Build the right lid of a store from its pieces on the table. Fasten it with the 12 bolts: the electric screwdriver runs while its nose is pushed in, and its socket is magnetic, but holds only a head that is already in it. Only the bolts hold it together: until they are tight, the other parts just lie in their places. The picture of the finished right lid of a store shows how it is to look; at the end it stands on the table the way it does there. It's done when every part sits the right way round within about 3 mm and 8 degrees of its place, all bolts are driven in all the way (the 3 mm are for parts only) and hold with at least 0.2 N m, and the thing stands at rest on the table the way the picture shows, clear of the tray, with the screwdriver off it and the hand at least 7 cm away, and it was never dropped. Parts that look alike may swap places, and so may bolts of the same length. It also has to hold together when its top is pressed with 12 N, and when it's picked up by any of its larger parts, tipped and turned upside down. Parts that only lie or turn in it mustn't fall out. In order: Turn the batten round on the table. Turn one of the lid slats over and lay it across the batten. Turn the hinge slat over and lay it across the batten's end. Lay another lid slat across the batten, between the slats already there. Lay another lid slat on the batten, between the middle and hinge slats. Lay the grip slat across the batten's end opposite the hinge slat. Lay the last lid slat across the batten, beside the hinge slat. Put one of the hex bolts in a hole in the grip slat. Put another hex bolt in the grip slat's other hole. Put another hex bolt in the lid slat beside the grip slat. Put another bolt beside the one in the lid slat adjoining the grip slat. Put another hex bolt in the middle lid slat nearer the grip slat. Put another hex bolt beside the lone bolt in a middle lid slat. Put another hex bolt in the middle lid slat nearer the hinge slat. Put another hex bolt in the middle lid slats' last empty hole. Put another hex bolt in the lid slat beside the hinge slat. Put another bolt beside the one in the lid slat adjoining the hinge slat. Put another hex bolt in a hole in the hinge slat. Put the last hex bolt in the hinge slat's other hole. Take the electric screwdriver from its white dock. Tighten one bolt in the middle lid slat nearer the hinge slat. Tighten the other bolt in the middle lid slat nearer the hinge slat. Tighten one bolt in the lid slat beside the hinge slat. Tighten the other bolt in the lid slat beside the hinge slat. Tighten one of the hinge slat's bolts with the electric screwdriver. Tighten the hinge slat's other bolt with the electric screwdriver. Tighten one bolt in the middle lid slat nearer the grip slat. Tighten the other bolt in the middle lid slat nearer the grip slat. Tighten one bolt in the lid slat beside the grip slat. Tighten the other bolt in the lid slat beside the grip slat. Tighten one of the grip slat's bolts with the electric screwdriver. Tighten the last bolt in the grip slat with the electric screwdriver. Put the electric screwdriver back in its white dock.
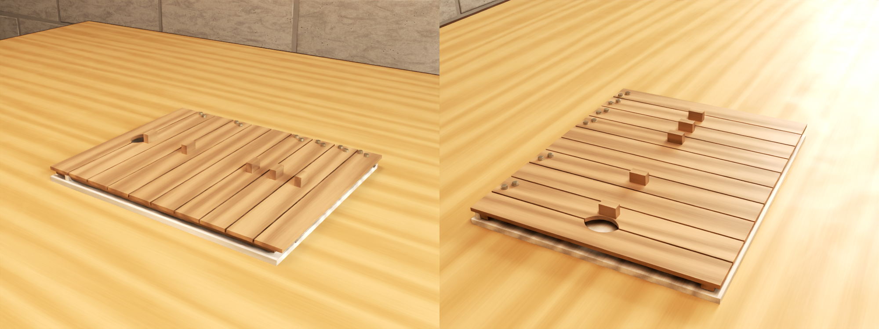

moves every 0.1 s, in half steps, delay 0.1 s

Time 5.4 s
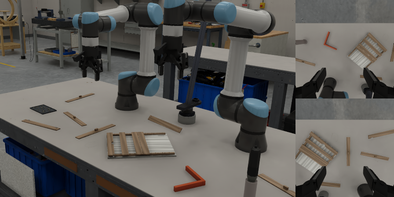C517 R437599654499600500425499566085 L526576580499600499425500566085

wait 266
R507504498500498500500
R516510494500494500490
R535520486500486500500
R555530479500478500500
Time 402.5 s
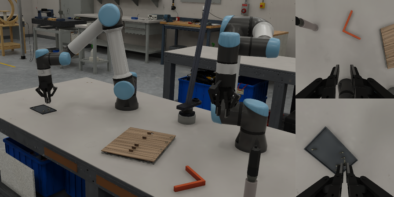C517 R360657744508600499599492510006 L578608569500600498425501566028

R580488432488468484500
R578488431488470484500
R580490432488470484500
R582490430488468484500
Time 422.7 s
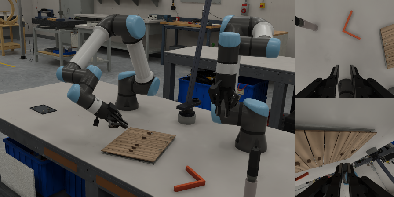C517 R478649639577561522504462593010 L578608569500600498425501566028

R422498562517528521500
R419500564519530522500
R422500562519530522500
R422498560517532521500
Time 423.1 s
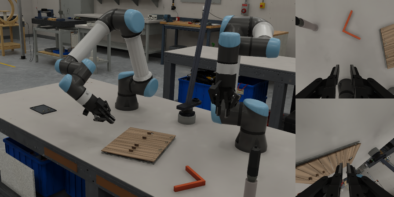C517 R460649653571569513530453583010 L578608569500600498425501566028

R424498561518532519500
R422500562520532520500
R420502560520532520500
R420504560518534519500
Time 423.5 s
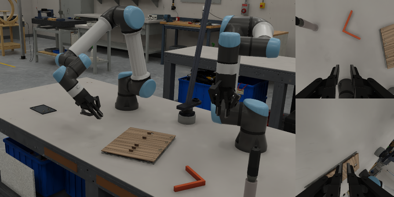C517 R444649666563577506556449565010 L578608569500600498425501566028

R420504562518536519500
R419502564518536519500
R422500560518536517500
R422502560518538517500
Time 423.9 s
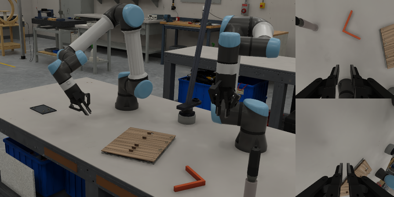C517 R426650680554584500577451540010 L578608569500600498425501566028

R422504562518540517500
R422504562518538517500
R419504564518540517500
R417504563518540517500
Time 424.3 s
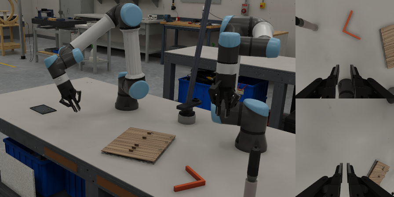C517 R407651696541591497591459503010 L578608569500600498425501566028

R420506562518540517500
R420508562516542517500
R420506562516544517500
R420506562516544517500
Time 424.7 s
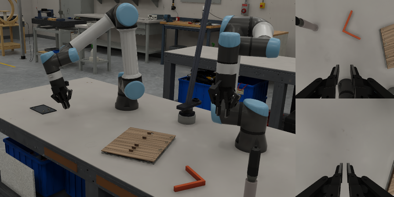C517 R390652710530595496591471469010 L578608569500600498425501566028

R420506562516544517500
R420508562516544517500
R418508561514544516500
R420510562515544514500
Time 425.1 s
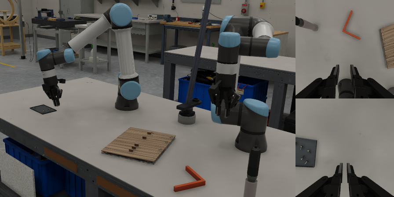C517 R373653724518598499577485438010 L578608569500600498425501566028

R420510562514546516500
R418510561514546516500
R417512563514546516500
R420514562512546516500
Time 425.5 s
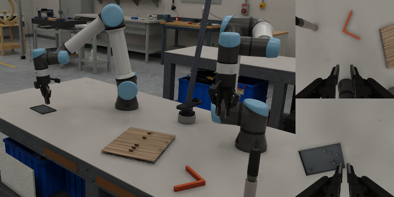C517 R358655736509600504555498417010 L578608569500600498425501566028

R422514560512546518500
R427516558512544516500
R438518548511536513500
R454520536508526510500
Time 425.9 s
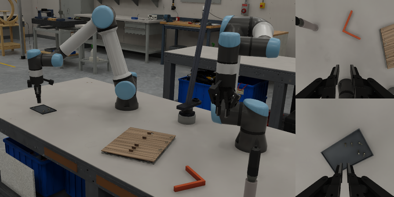C517 R342658749501599511523510403010 L578608569500600498425501566028

R472518520504516507500
R487514509503506505500
R496506501
hold
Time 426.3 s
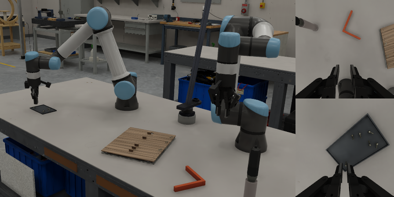C517 R337661753498599514513514402010 L578608569500600498425501566028

R501500498500500500500
hold
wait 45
R498502499498500499500
R498506501492500498500
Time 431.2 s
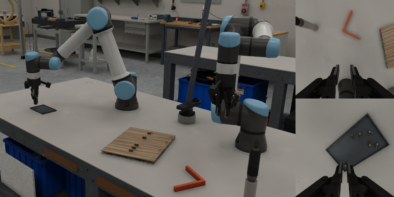C517 R337662753498599514513514402010 L578608569500600498425501566028

R498510501484500498500
R496516501476502498500
R493518502472502497500
R493518502476500496500
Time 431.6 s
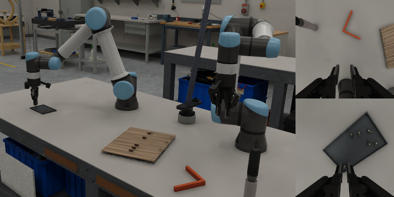C517 R336664753499600500512501401010 L578608569500600498425501566028

R495516503482500497500
R498514501
R500510500
R500508500
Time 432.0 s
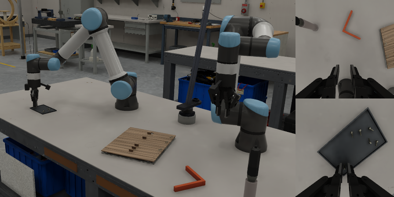C517 R335667754501599490512490401010 L578608569500600498425501566028

hold
R500502500
hold
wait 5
R500502500500500500497
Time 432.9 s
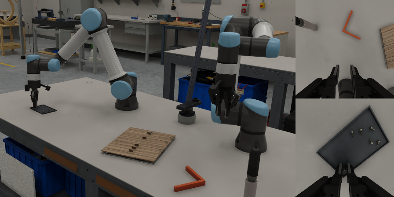C517 R335668754501600490512490401010 L578608569500600498425501566028

hold
hold
hold
R502500501
hold
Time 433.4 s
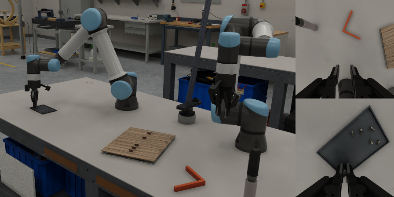C517 R335669754501600490512490401006 L578608569500600498425501566028

R504500499
R508500500
R512500501
R512500501
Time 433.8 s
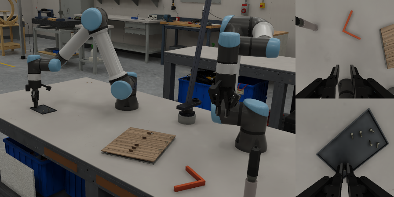C517 R337669754501600490512490401006 L578608569500600498425501566028

R510500501
R510500501
R510500501
R510500501
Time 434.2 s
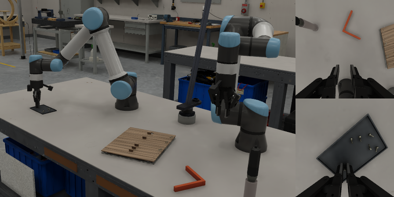C517 R339669754501600490512490401006 L578608569500600498425501566028

R506500500
hold
R502500501500500500504
hold
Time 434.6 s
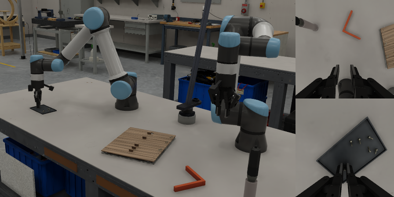C517 R340668754501599490512490401010 L578608569500600498425501566028

R500500500
R496500499502500499500
R494500498504500499500
R494500498504500499500
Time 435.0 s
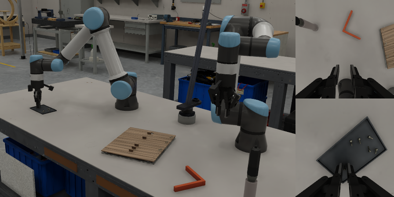C517 R340668754501600492512492401010 L578608569500600498425501566028

R494500498505500497500
R494500498507500498500
R494500498507500498500
R494500498504500499500
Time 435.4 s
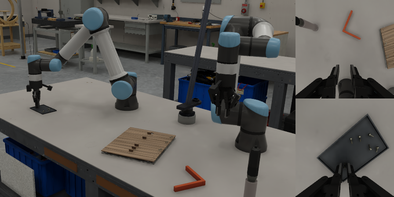C517 R339668754503600496512495401010 L578608569500600498425501566028

R494500498504500499500
R494500498506500500500
R494500498507500498500
R494500498505500497500
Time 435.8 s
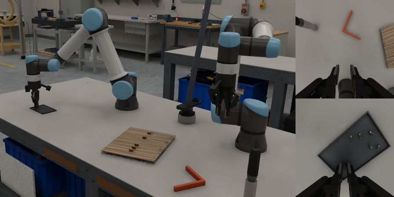C517 R337668753504600500512499401010 L578608569500600498425501566028

hold
R498504499502500501500
R500504500
hold
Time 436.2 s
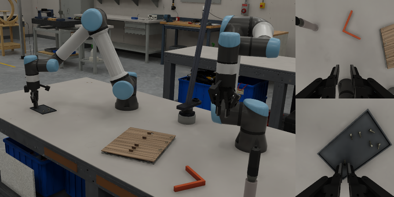C517 R337669753504600502512501401010 L578608569500600498425501566028

hold
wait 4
R500502500501500498489
hold
hold
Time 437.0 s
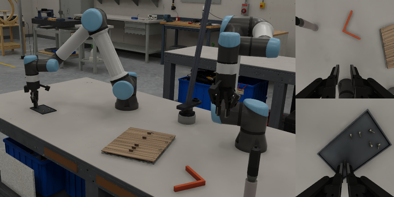C517 R337669753505600502512501401006 L578608569500600498425501566028

hold
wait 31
R500494500
R502484499
R508470492498494499500
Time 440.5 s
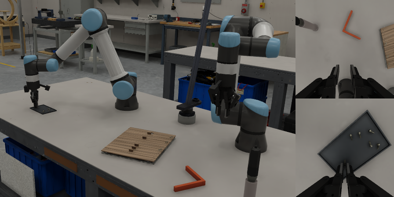C517 R337668753505600502512501401006 L578608569500600498425501566028

R519458484497486497500
R537458468495476497500
R556470452492466492500
R568482443488460489500
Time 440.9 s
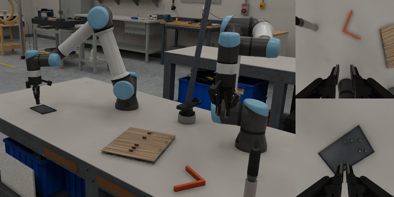C517 R343660748507600499525498403006 L578608569500600498425501566028

R574484437487456488500
R577486433484454490500
R579490434485452488500
R579490434485452488500
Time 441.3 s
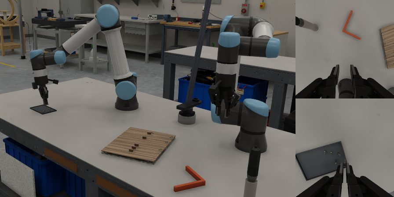C517 R359657734516599494555486418006 L578608569500600498425501566028

R579490434485454488500
R577490433485456488500
R578490431485456488500
R577490435484456490500
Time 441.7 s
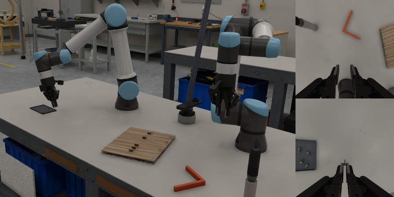C517 R376655720527596491578473443006 L578608569500600498425501566028

R579490436482456489500
R579492434483456487500
R577492433483456487500
R577492433483458487500
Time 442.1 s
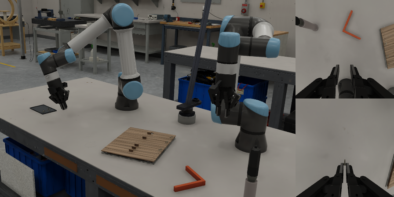C517 R393653705537592490589462475006 L578608569500600498425501566028

R577494433481458487500
R577494435481458487500
R576494437481460487500
R579494434481460487500
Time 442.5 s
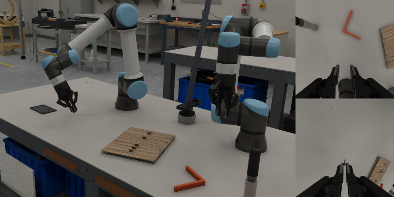C517 R410652691548587492588453510006 L578608569500600498425501566028

R579498436481462487500
R579498436481462485500
R577496435481462485500
R577496435481464485500
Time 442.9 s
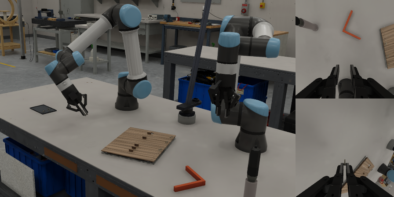C517 R427651677558581497575448541006 L578608569500600498425501566028

R577496435479466484500
R577498435479464484500
R577500435479466484500
R577500435482468483500
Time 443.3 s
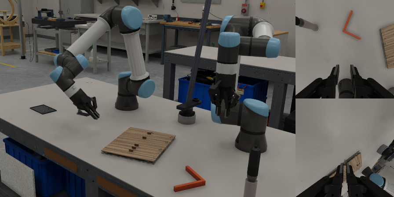C517 R446650661567574504552449569006 L578608569500600498425501566028

R579500434480468482500
R577500435480468482500
R577500435480468482500
R579502436482468483500
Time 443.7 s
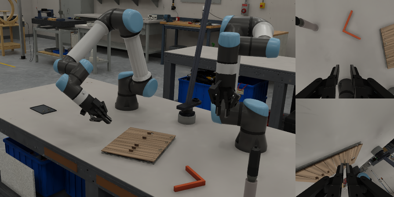C517 R461650649573567511529455584006 L578608569500600498425501566028

R577502435482470481500
R577504435480472480500
R577504435480472480500
R577504435482474481500
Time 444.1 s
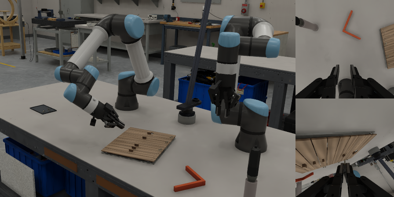C517 R478650635578559520503465594006 L578608569500600498425501566028

R579504434483474479500
R577504435483474479500
R575506435483476479500
R575506435483476479500
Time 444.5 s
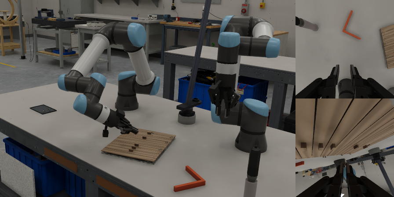C517 R496651619581550530477481595006 L578608569500600498425501566028

R577506435483476479500
R574508437485478479500
R571512440487480480500
R558522451488484482500
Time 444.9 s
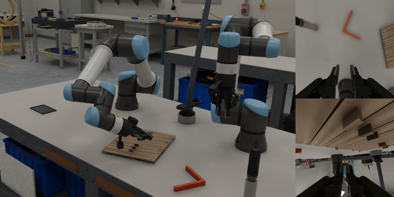C517 R510652607582544538461494592006 L578608569500600498425501566028

R540530465491488487500
R522532481496494493500
R510532492
R501524498
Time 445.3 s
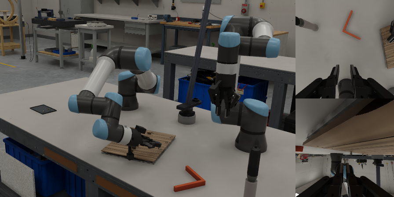C517 R518659601582539542453503588006 L578608569500600498425501566028

R498514499
hold
hold
R500500500
hold
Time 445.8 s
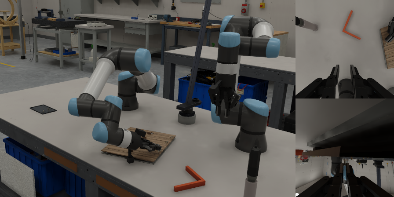C517 R518661601582540542454503589006 L578608569500600498425501566028

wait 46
R500502500
R499506498
hold
R498504499
hold
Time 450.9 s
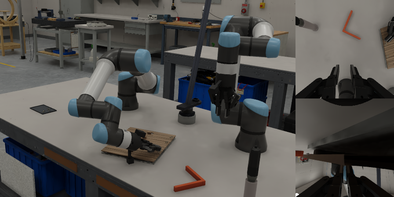C517 R518661600582539542453503588006 L578608569500600498425501566028

R500502500
R500502500
hold
hold
